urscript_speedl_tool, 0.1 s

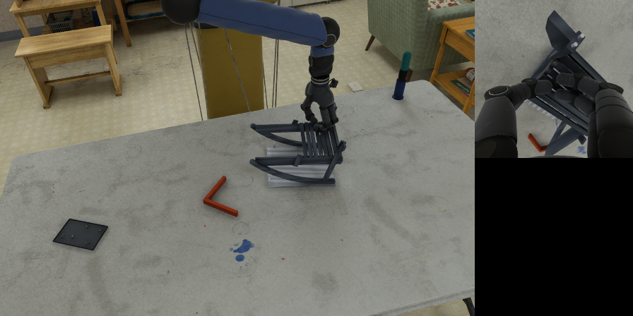R 223 905 1172, 1 100 1, 57 0 -82, 5, tips 0 -14 158, 15 13 160, -15 13 160. Base. Camera 1038, -5 66 75, 100 7 0

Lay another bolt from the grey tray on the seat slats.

speedl(in_tool([0.001, 0.010, -0.020, 0.00, 0.00, 0.00]), a=5)
rq_move(237)
set_thumb([0.000, -0.039, 0.001])
set_index([0.000, 0.038, 0.001])
set_middle([0.000, 0.038, 0.001])
set_base([0.000, 0.000, 0.00])
